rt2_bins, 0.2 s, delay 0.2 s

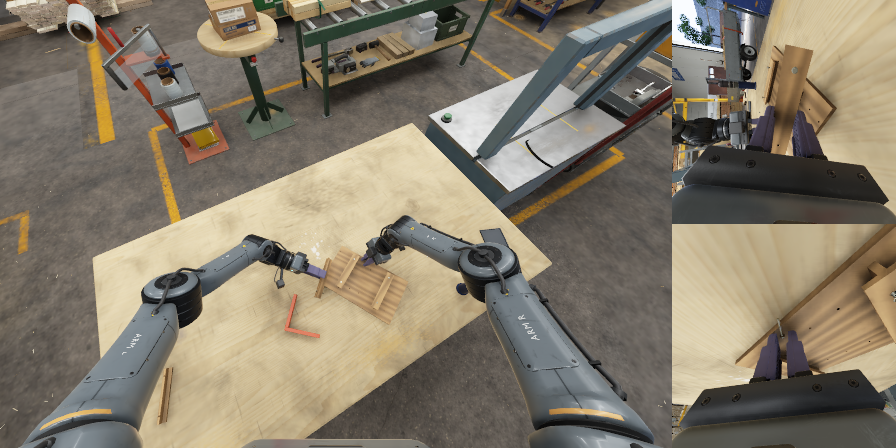R 491 -125 26, -15 39 -91, -93 -36 0, 14. L 422 58 83, -26 -88 -40, 12 39 -91, 28. Base. Head 0 64. Camera 222 0 931, 44 0 -90, 0 -100 0

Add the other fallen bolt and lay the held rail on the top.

0 128 128 128 128 128 128 255 128 128 128 128 128 128 206 128 128 128 128 128
